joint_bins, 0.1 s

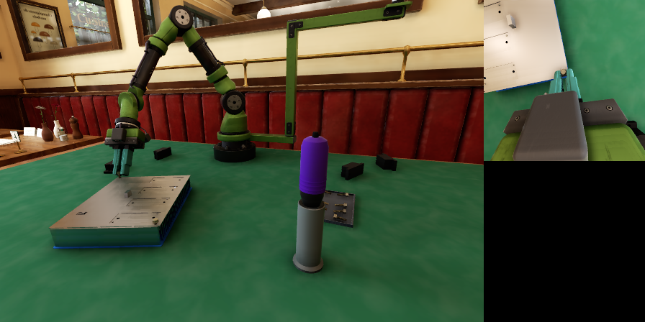R joints 55 27 21 122 47 26 -113, 393 -169 56, 52 18 -84, 35 -94 1, 11. Camera 831 410 283, -86 -40 -31, -40 91 -4

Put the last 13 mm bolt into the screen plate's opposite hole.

128 127 127 128 127 129 129 0
